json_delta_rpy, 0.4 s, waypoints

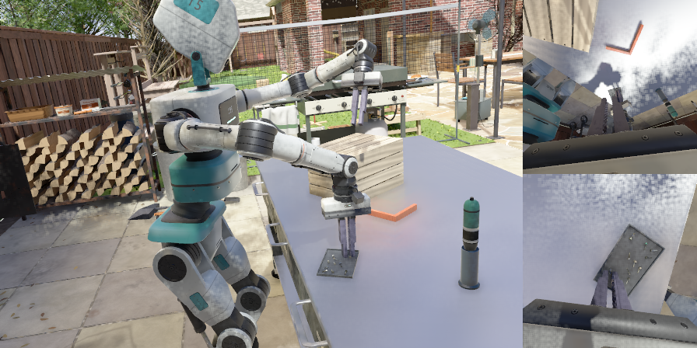R 503 -199 775, 0 0 -100, -96 -28 0, 10. L 545 114 1091, -14 -51 -85, 96 -26 0, 12. Base. Camera 546 -1351 1380, -22 93 -29, 97 20 -11

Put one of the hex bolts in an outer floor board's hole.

{"right": {"position": {"x": 0.0, "y": 0.0, "z": -2.0}, "grip": 0.00}}
